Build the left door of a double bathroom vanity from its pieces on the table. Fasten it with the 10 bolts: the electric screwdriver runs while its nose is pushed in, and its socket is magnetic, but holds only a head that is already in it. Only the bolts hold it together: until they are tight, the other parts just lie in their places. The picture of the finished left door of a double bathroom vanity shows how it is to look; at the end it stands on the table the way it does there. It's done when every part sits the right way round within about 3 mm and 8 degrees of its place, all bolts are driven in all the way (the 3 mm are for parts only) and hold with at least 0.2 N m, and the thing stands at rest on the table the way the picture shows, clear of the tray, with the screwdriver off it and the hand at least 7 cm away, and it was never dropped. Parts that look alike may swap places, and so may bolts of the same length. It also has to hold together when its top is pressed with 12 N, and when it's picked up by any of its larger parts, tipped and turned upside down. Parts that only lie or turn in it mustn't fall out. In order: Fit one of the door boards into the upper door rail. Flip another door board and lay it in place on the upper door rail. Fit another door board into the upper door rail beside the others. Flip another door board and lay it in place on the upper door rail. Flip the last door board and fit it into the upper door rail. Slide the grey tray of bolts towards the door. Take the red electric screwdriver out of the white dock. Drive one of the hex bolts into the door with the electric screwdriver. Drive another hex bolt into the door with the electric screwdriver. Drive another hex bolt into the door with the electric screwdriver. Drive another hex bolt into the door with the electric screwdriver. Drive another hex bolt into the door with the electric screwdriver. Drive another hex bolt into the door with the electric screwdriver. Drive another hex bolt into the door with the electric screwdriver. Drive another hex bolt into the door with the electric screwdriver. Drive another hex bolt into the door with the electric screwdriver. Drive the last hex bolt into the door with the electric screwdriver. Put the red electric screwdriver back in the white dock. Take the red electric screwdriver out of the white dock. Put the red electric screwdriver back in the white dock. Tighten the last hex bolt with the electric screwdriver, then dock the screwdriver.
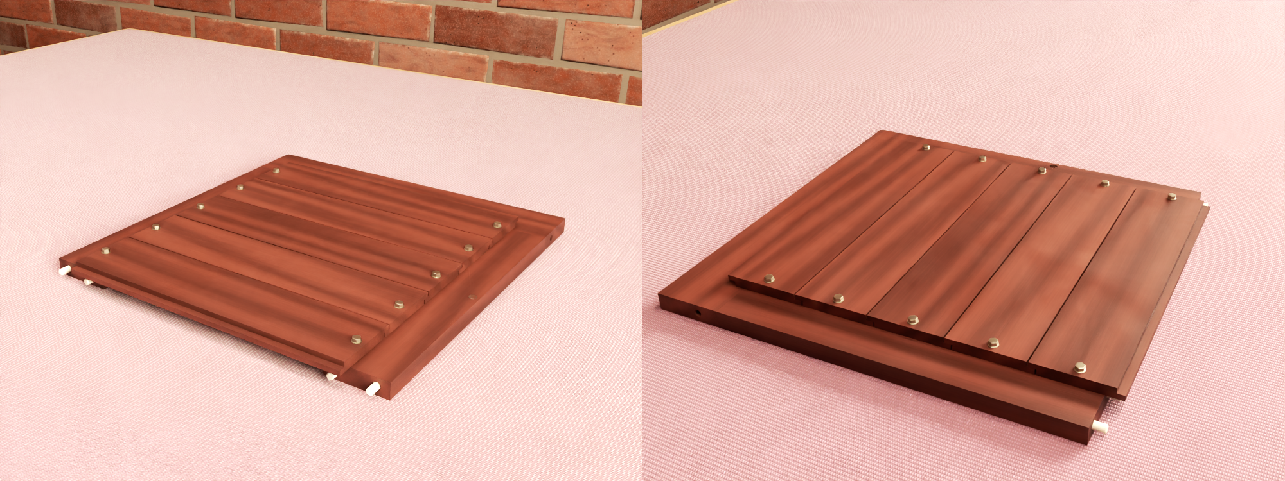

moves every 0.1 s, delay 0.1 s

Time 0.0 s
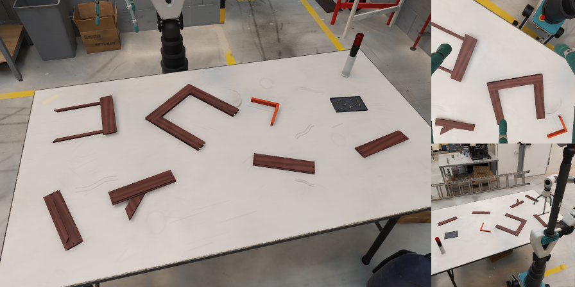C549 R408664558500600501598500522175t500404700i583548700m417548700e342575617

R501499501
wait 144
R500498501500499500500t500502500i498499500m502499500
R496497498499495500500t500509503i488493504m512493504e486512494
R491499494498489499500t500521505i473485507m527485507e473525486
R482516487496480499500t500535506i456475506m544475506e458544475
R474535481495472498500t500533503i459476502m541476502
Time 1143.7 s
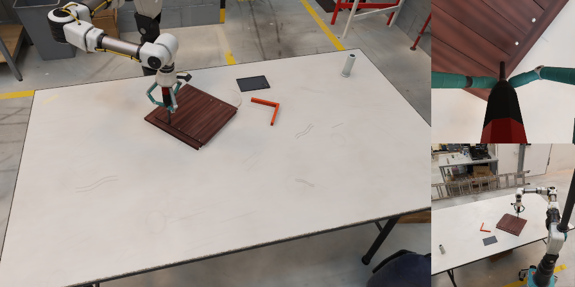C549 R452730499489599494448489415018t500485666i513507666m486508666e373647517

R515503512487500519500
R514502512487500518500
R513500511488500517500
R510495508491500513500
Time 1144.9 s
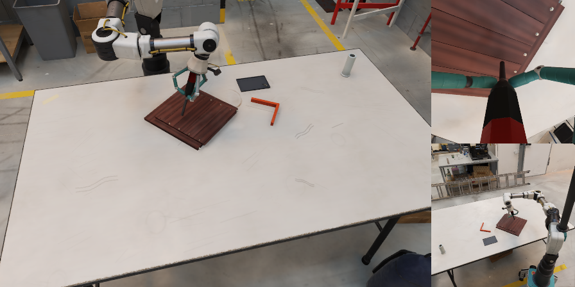C549 R471726512469593482434465434018t500485666i513507666m486508666e405658512

R552494537498525488500e540503504
R552494537498526488500
R552494536499526488500e539493506
R551494537499526489500
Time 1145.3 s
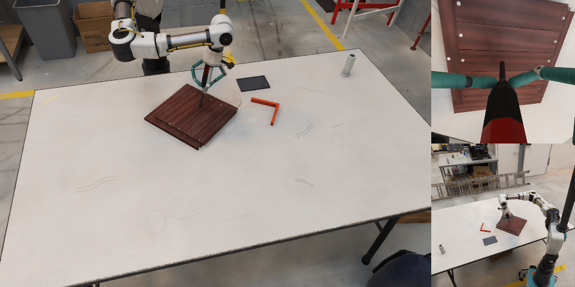C549 R491725525477596487412474460018t500485666i513507666m486508666e422660513

R551494537500526489500i486492492
R551495537500527490500
R553495537501527490500
R553495537501527491500
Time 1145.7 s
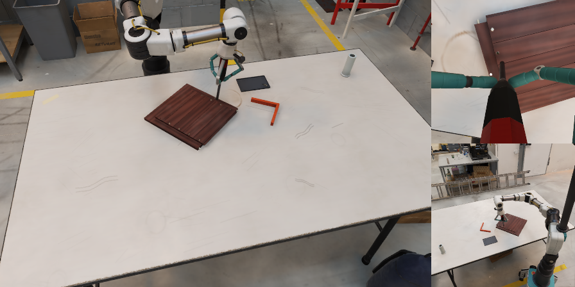C549 R506724535483598492403482484018t500485666i513507666m486508666e432660516

R552495537501527491500
R551495537502527491500
R551495537502527491500
R551495537503526492500
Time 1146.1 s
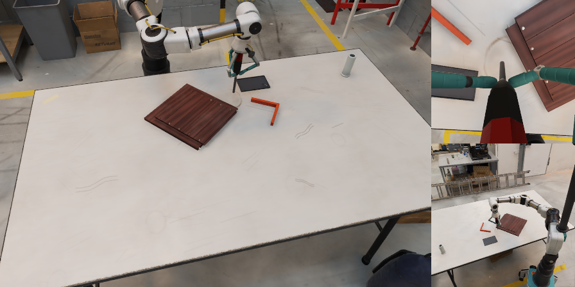C549 R524724546491600497401491514018t500485666i513507666m486508666e445662521

R551496537503526493500
R550497536503525494500
R547500534502524495500
R544503532501521496500
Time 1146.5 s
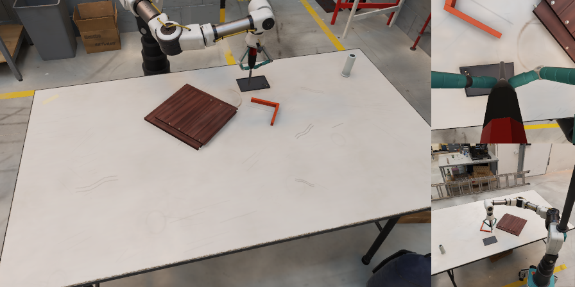C549 R542723557497600502409497541018t500485666i513507666m486508666e458663528

R540506530501519498500
R537507528501518499500m515489490
R535507525500517499500
R527505520500513499500
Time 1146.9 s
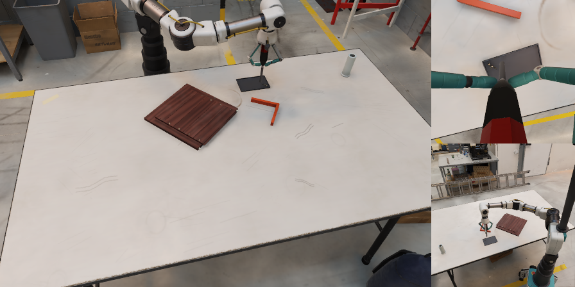C549 R556726566500600503420498560018t500485667i513507666m486508666e469664537

R516502513m515490490
hold
hold
hold
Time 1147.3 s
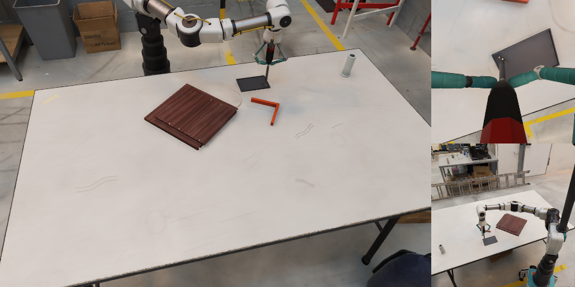C549 R562727570500600503426498567018t500485667i513507666m486507666e475664543

hold
hold
hold
hold
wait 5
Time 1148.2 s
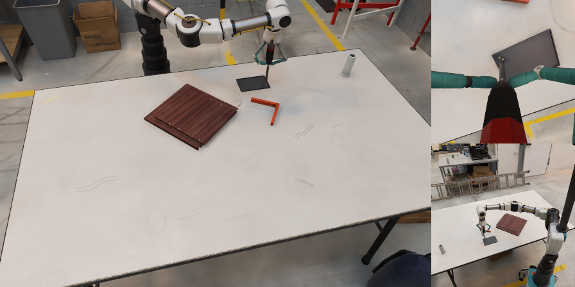C549 R562727570501600503426498567018t500485667i513507666m486507666e475664543

hold
hold
hold
hold
hold
hold
hold
hold
hold
hold
hold
Ri487491492
hold
hold
Ri487492492
Rt500513492
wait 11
R499501501500501500500
R499506499
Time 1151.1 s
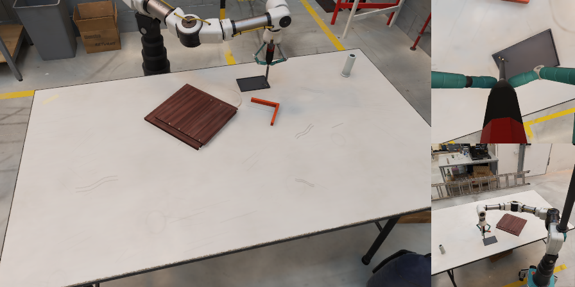C549 R562727570501600503426498567018t500485666i513507666m486508666e475664543

R498511498
R498512498500500501500
R498510499
R499507501
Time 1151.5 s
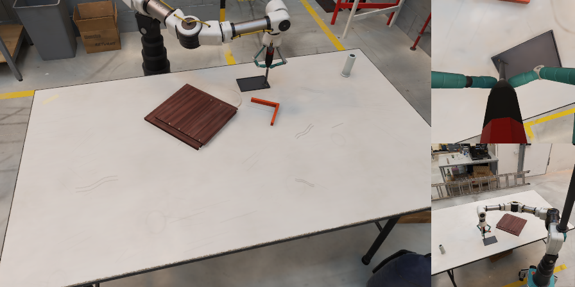C549 R561731569500600503426498568018t500485666i513507666m486508666e475666543

R499504502
hold
hold
hold
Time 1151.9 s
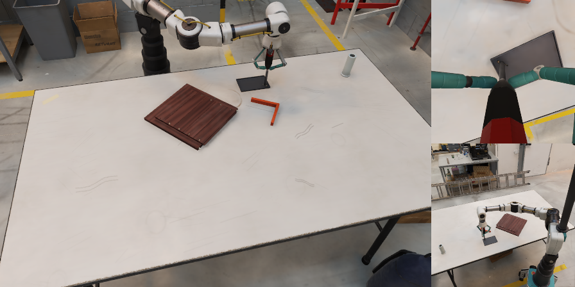C549 R561733569500600503426497567018t500485666i513507666m486508666e475667543

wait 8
R500499501
hold
R497499501500495499500
R494498500500488499500
R490499500500481499500
R488499499500477500500
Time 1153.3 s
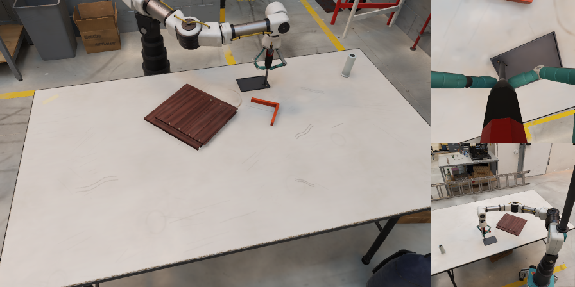C549 R561733569500600503423498564018t500485666i513507666m486508666e474667543

R488499499500475500500
R488498499499474500500
R489499499499474500500
R488499499499475501500
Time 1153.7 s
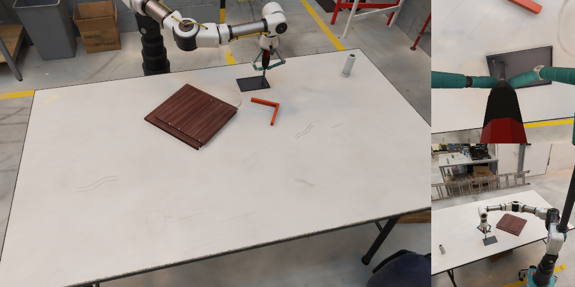C549 R557733569500600503409498542018t500485666i513507666m486508666e472667540

R489498499500475501500
R488498499500475501500
R489498498500475500500
R488499498500475500500
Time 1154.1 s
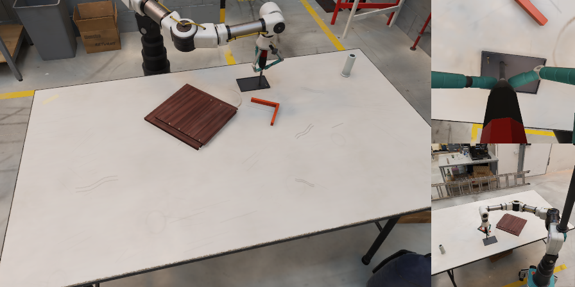C549 R553733568498600503401498515018t500485666i513507666m486508666e470667538

R489498499500475500500
R489498499500475501500m514489490
R489499499500475501500
R489499499500475501500
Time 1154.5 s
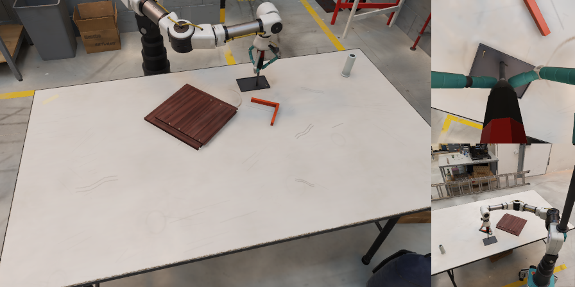C549 R549733567498600502401498483018t500485666i513507666m486507666e467666536

R488498499500475500500
R488498499500475500500
R488499499500475500500
R489499499500475500500
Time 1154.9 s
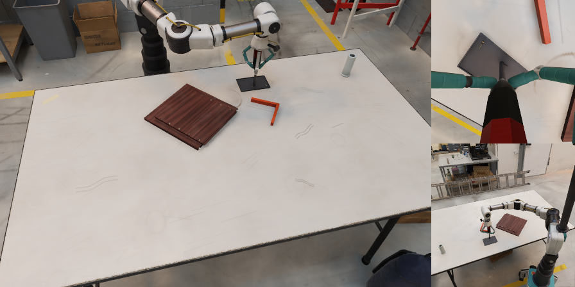C549 R546733566497600501409498460018t500485666i513507666m486507666e465666534

R489498499500475500500
R489498499500475500500
R488499499500475500500
R488499499500475500500m515490490
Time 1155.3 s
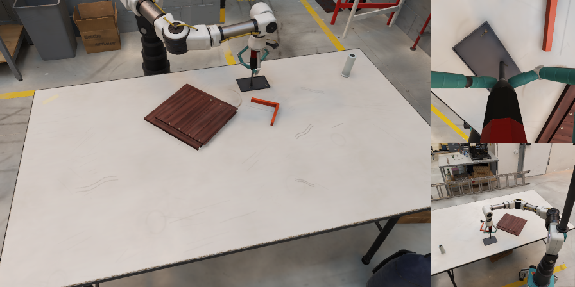C549 R543733566497600501423498436018t500485666i513507666m486507666e463665532

R488498500500475500500
R489498499500475500500
R489499499500475500500
R489499499500475501500
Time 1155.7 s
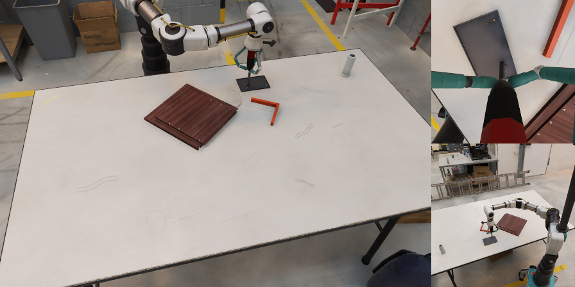C549 R539733565497600500444499417018t500485666i513507666m486507666e460665530

R489498500499475501500
R489498499499475501500
R489498499500475500500
R488499499500475500500
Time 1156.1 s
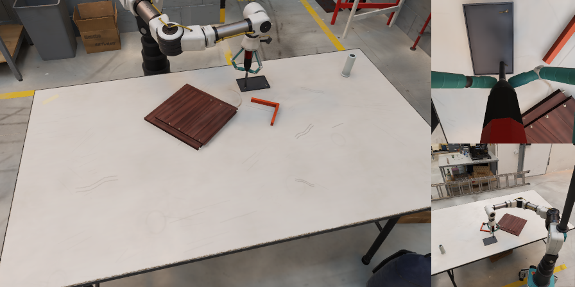C549 R535733564497600499473498404018t500485666i513507666m486507666e457664528

R489499499500477500500
R490498498500480501500
R493498496500488501500
R496499494500497501500
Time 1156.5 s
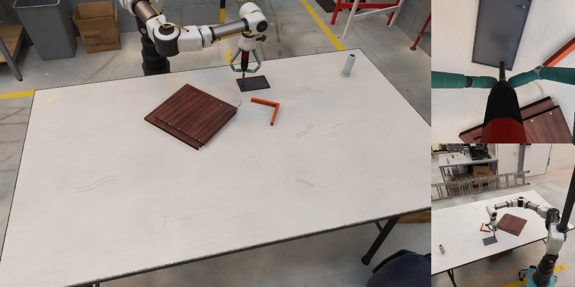C549 R532733563497600498497498400018t500485666i513507666m486507666e454664526

R498499494500503500500
hold
hold
hold
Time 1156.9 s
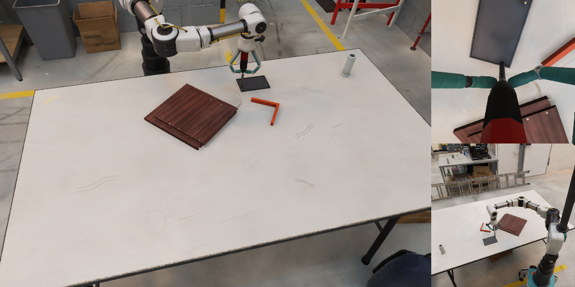C549 R531733561497600499497498400018t500485666i513507666m486507666e453664526

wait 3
R500498501
R500496501
R499493502499501500500
R499490506496505500500
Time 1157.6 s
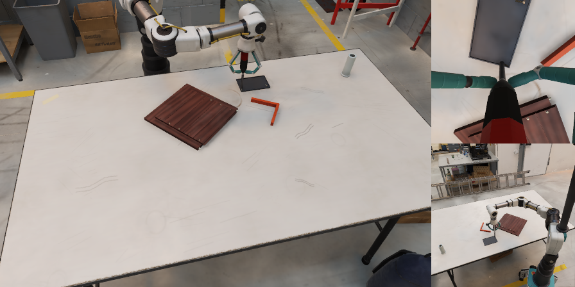C549 R531733561497600499496499400018t500485666i513507666m486507666e453664526

R499488511492510499500
R499490516486518498500
R499495520482524497500
R499499523479527495500e528493520
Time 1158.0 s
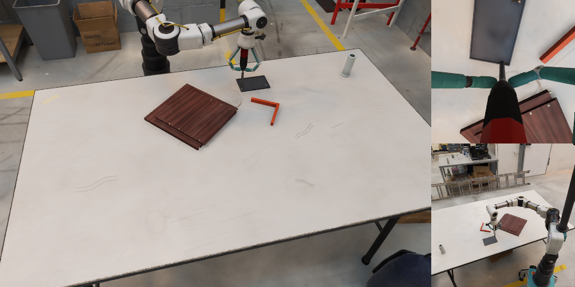C549 R531731562497600492487492401018t500485666i513507666m486507666e456662527

R499501524478529493500e532486523
R499502524478529491500e534478525
R498503523478529489500e536473529
R499504523478528488500e536472533
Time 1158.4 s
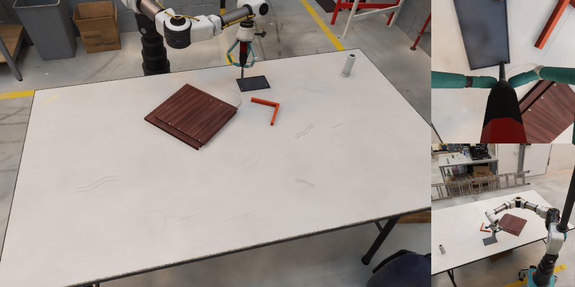C549 R531731568497595470457471414018t500485666i513507666m486507666e466658534

R499506522478527486500e538473539
R498509524476523486500e541476548
R498514525474519487500e544481560
R498518527471514488500e546487572
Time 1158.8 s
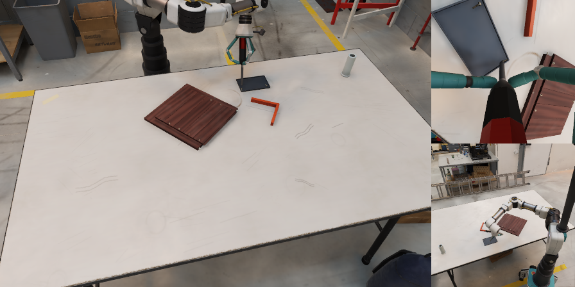C549 R531733573497585447430460440018t500485666i513507666m486507666e479650546

R498520527470511489500e544495582
R498522526469509489500e539504588
R499523523471508489500e530515585
R499516517479505491500i487493492
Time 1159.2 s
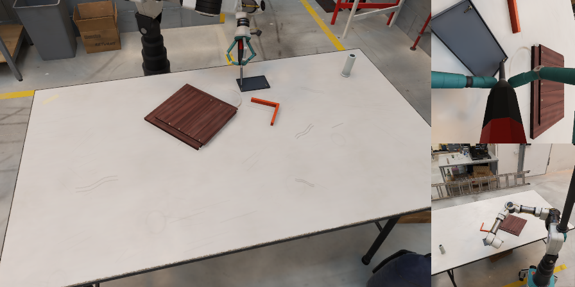C549 R531739580496564423418454466018t500485666i513507666m486507666e494647570

R499508510488502494500
R499501503
R499499500500500499500i487492492
R499499500
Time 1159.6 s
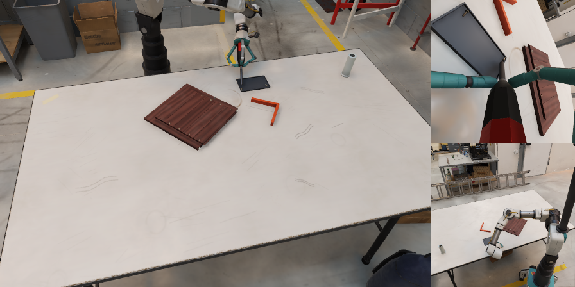C549 R531742583497547412414454479018t500485666i512507666m486507666e499651586

hold
hold
hold
hold
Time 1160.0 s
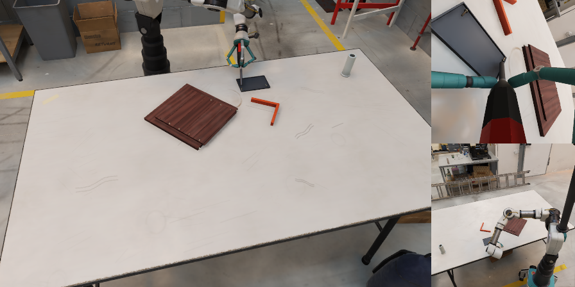C549 R531742582497548412413455478017t500485666i512507666m486507666e499651586

hold
hold
hold
hold
